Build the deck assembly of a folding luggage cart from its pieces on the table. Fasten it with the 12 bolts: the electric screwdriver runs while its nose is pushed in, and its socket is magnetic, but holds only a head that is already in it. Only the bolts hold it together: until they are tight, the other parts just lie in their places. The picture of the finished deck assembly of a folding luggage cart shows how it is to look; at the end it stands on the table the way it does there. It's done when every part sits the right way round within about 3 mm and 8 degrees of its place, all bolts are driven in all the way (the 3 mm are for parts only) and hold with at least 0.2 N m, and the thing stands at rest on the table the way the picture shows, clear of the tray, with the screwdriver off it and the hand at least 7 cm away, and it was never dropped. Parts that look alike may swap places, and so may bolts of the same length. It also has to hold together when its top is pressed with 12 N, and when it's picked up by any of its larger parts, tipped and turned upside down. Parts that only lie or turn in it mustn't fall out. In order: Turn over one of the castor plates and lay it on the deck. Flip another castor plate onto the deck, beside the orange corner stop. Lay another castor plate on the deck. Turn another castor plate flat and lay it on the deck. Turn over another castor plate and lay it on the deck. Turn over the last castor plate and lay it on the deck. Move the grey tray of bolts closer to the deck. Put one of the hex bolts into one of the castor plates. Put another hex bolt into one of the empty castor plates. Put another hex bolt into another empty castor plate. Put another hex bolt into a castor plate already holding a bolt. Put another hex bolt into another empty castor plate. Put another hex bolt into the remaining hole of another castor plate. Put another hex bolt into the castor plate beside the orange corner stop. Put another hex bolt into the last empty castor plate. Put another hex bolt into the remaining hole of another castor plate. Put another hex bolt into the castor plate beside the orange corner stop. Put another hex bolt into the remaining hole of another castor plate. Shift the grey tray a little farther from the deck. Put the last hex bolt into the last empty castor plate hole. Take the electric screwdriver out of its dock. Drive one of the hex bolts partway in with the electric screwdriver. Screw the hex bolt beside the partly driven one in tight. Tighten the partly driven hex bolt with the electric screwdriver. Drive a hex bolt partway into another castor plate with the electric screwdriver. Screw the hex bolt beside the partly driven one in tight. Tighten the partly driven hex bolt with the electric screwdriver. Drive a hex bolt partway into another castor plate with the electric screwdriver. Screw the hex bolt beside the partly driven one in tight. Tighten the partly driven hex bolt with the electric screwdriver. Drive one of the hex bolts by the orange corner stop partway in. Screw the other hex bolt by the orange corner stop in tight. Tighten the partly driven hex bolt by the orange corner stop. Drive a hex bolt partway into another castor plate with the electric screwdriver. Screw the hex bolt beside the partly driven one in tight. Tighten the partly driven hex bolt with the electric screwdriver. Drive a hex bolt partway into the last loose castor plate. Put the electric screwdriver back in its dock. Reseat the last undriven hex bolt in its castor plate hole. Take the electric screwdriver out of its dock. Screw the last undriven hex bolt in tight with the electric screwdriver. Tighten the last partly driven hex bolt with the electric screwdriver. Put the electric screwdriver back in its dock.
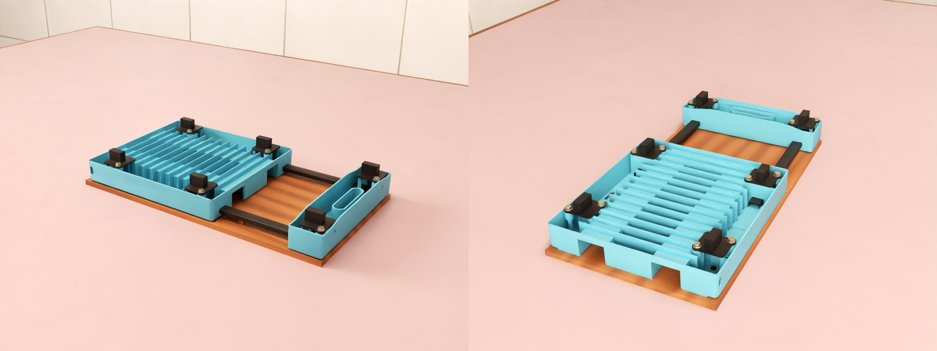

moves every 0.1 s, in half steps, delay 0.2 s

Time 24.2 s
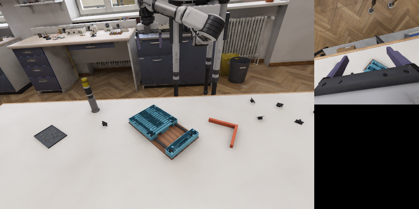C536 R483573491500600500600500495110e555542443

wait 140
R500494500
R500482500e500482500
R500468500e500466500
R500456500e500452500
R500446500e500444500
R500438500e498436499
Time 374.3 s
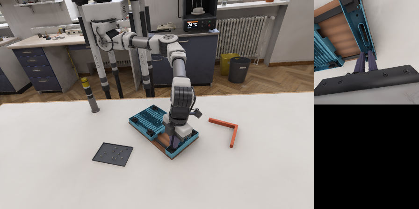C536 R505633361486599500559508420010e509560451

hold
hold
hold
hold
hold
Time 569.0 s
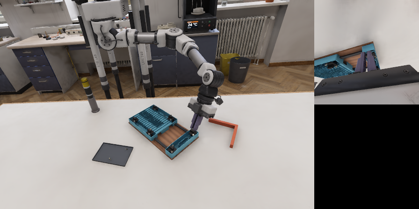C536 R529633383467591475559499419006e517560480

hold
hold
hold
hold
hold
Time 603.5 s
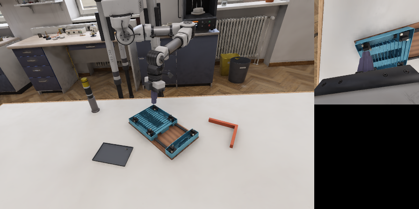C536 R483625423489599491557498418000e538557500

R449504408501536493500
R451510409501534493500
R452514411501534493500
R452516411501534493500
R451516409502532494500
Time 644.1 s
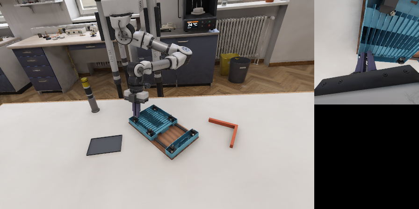C536 R462633411489596474592500460006e530589492

hold
hold
R500502500499500502500
hold
hold
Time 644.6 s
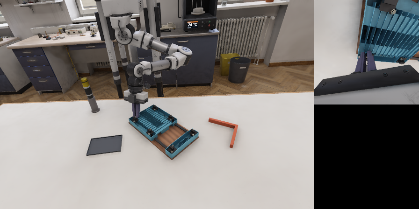C536 R462633411489596474591500460006e530589492

hold
hold
hold
hold
hold
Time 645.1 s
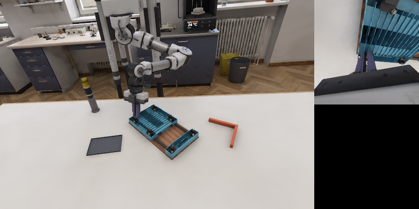C536 R462633411488596473591500460006e530589492

hold
hold
hold
hold
hold
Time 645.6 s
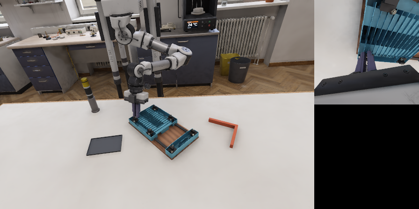C536 R462633411488596473591500460006e530589492

R500500500500500500514
R500500500500500500504
hold
hold
hold
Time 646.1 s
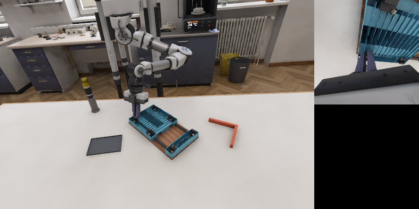C536 R462633411488596473591500460018e530589492

hold
hold
hold
hold
hold
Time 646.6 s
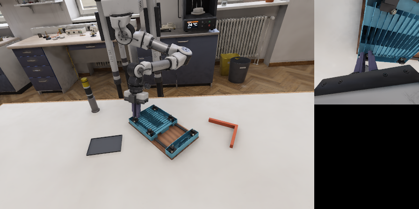C536 R462633411488596473591500460010e530589492

hold
hold
hold
hold
hold
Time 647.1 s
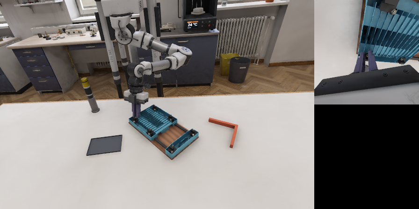C536 R462633411488596473591500460010e530589492

hold
hold
hold
hold
hold
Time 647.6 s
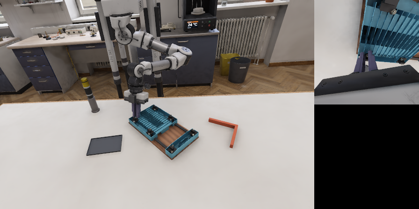C536 R462633411488596473591500460010e530589492

hold
hold
hold
hold
hold
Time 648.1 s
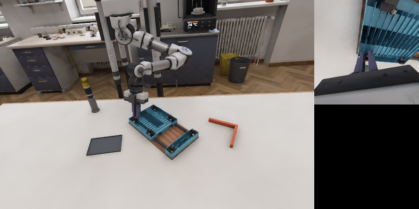C536 R462633411488596473591500460010e530589492

hold
hold
hold
hold
hold
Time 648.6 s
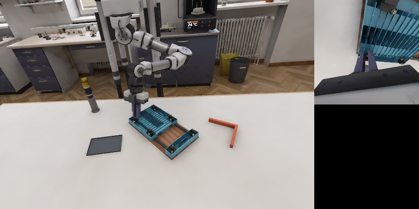C536 R462633411488596473591500460010e530589492

hold
hold
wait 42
R500494500
R500484500
R500470500
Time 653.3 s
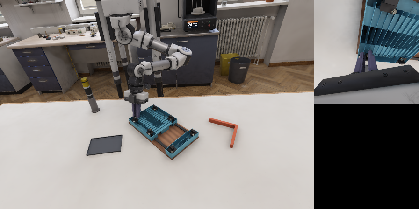C536 R462633411488596473591500460010e530589492

R500460500
R500464500
R500474500
R500488500
hold
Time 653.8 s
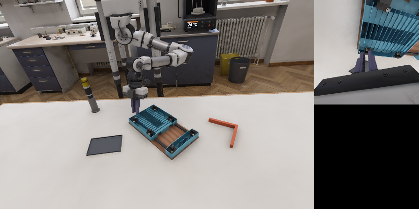C536 R462625411488596473591500460010e532585490

hold
R500500500
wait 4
B500503500
B500507500
B500512500
B500516500
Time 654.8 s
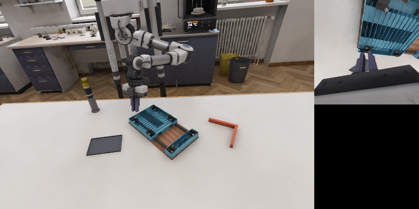C536 R463624411488596473591500460010e533585490

B500520500
B500524500
B500527500
B500530500
B499533500
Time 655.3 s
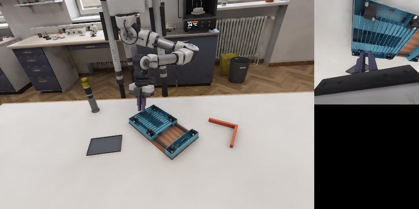C536 R473624410488596473591500460010e544584489

B499536500
B500538501
B500540501
B500542500
B499544500
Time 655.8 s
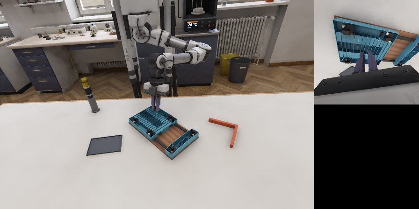C536 R492624410488596473592500460010e563585488

B499545500
B500545500
B500545500
B500545500
B499545500
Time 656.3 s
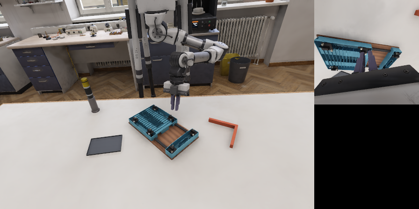C536 R515624408488596473592500460010e587585487

B499544501
B500542501
B500540500
B500539500
B500537500
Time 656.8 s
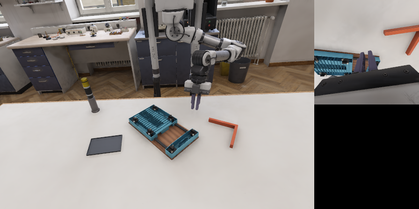C536 R539624407488596473592500460010e610585486

B500534500
B499530500
B499527500
B500524500
B500520500
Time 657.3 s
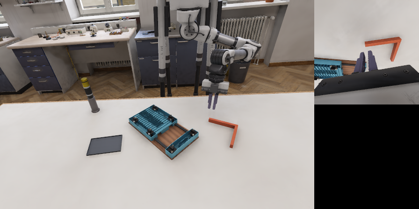C536 R557624407488596473592500460010e627585486

B500516500
B500512500
B500508500
hold
hold
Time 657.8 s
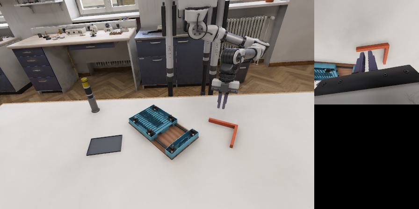C536 R566624406488596473592500460010e635585485

hold
hold
hold
hold
hold
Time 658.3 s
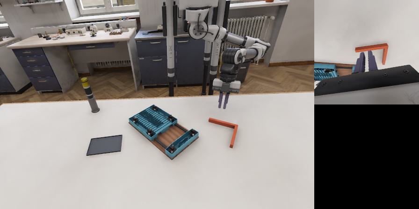C536 R566624406488596473592500460010e635585485

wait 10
R500494500500500500540
R498480499500500500540
R493462502500500500540
R485442503500500500540
R469428506502496501535e499468457
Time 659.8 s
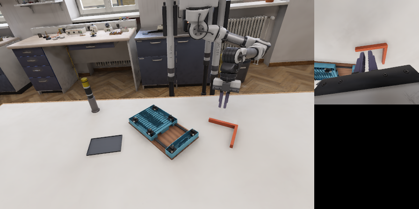C536 R566621406488596473592500460018e636582484

R453420510503488503500
R436424514505480504500
R423434517508472506500
R414444519509466508500e469442403
R410452521509462508500e463424404
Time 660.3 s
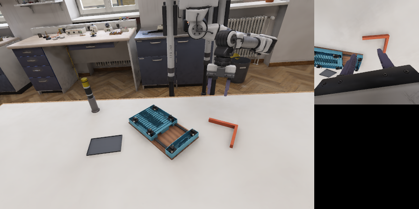C536 R554602409489596474595503470060e633572467

R407458521509460508500
R402464520509460508500
R401470522509460508500
R403474523509460508500e423424420
R401476522508460506500
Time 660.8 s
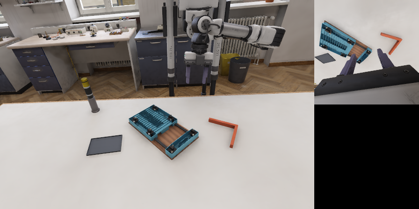C536 R530591414491597479599510505060e618555441

R400480520508462506500e407438430
R397486521508462506500
R398484522509462505500
R400484523509462505500
R398486522506462505500
